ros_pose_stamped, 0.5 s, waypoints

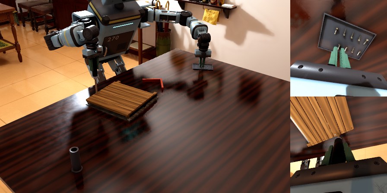R 510 -430 213, 0 0 -100, 17 -99 0, 29. L 593 399 29, 0 0 -100, 63 78 0, 9. Base. Camera 1921 -1150 920, -69 53 -50, 61 79 0
right_pose: {position: {x: 0.5096, y: -0.4301, z: 0.2131}, orientation: {x: 0.996, y: 0.085, z: 0.001, w: 0.002}}
right_gripper: {position: 0.0294}
left_pose: {position: {x: 0.5931, y: 0.3993, z: 0.0290}, orientation: {x: 0.335, y: 0.942, z: 0.001, w: 0.000}}
left_gripper: {position: 0.0086}
base: {forward: 0.0000, left: 0.0000, turn_left: 0.000}

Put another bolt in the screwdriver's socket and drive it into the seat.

right_pose: {position: {x: 0.5094, y: -0.4299, z: 0.2077}, orientation: {x: 0.996, y: 0.091, z: 0.005, w: 0.002}}
right_gripper: {position: 0.0000}
left_pose: {position: {x: 0.5939, y: 0.3989, z: 0.0296}, orientation: {x: 0.340, y: 0.940, z: -0.001, w: 0.003}}
left_gripper: {position: 0.0093}
base: {forward: -0.0001, left: 0.0004, turn_left: 0.000}
